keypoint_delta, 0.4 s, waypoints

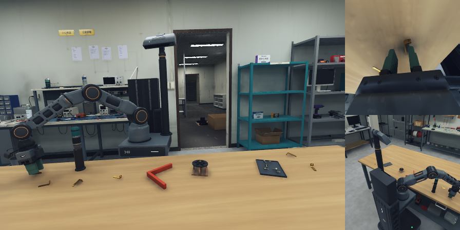R -655 342 735, 14 99 2, -19 0 98, 28. Base. Camera 369, -1 15 99, 100 4 0

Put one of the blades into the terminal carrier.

R500507497500500500500500500 B500500500
